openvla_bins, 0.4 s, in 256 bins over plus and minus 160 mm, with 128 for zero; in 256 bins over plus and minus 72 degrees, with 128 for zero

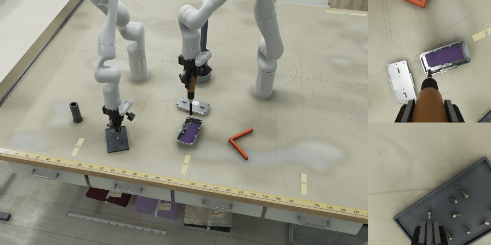R -303 21 1764, 1 69 72, -38 67 -64, 6. L 29 -173 1636, 1 69 72, -60 58 -55, 36. Camera 1328, -1 -69 -72

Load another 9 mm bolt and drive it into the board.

128 135 135 128 128 128 25 128 128 128 128 128 128 1
